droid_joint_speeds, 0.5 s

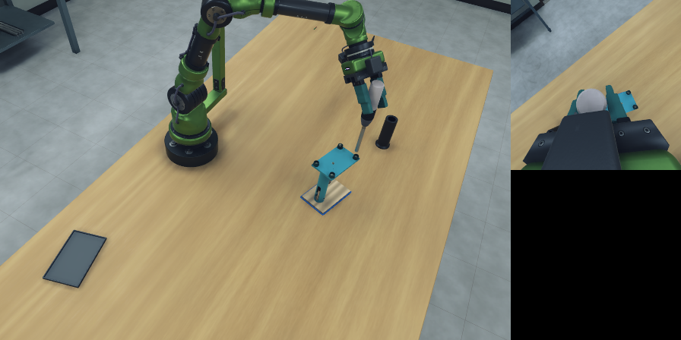R joints 5 15 34 84 -66 75 49, 504 88 1092, 57 -30 -77, -50 -87 -3, 37. Camera 613 -773 1724, -30 61 -74, 87 48 4

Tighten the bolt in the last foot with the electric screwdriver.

[-0.02, -0.26, 0.04, 0.31, 0.09, -0.04, 0.14, 0.71]
